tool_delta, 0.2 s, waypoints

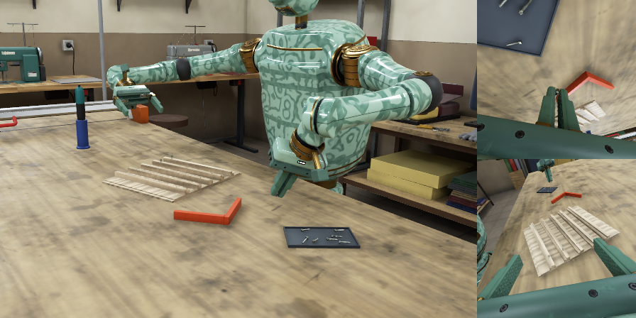R -302 273 1572, 54 40 -74, -81 0 -58, 110. L 94 348 1018, -35 85 39, -94 -30 -19, 6. Base. Camera 439, 0 26 96, 100 -2 0

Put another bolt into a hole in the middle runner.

R500500500500500500501 L460528517496494532494 B500500500
